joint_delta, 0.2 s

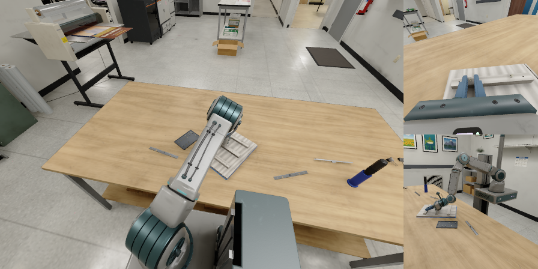R joints 112 65 20 101 29 -59 155, -104 -655 44, -49 -76 -43, -84 54 -1, 14. Torso joints 535. Base. Head -80 47. Camera -63 71 787, 12 -67 -73, -98 -17 0

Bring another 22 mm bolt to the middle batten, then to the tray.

R501492501510502498501500 B500500500
